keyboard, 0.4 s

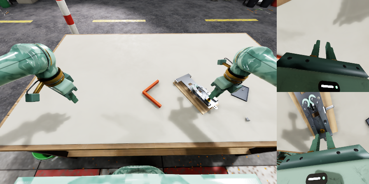R 366 441 294, -3 100 -3, 93 4 35, 21. L -285 403 252, 1 100 -1, -87 1 48, 20. Base. Camera 524, 0 81 58, 100 0 0

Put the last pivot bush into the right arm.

R> d69 f12 s36 k1 e14 j1 z4
